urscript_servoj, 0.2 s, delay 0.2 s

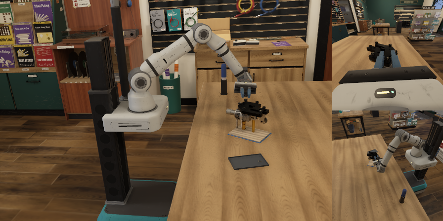R joints -21 53 92 -70 99 -38, 606 -12 177, -1 -100 -7, -100 0 9, 20. Torso joints 455. Base. Camera 529 -1617 758, -19 91 -38, 98 18 -7
servoj([-0.3677, 0.9307, 1.5975, -1.2251, 1.7299, -0.6595])
rq_move(210)
set_torso([0.455])
set_base([0.000, 0.000, 0.0000])

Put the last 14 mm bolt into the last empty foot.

servoj([-0.3128, 0.8781, 1.5294, -1.0319, 1.7766, -0.7014])
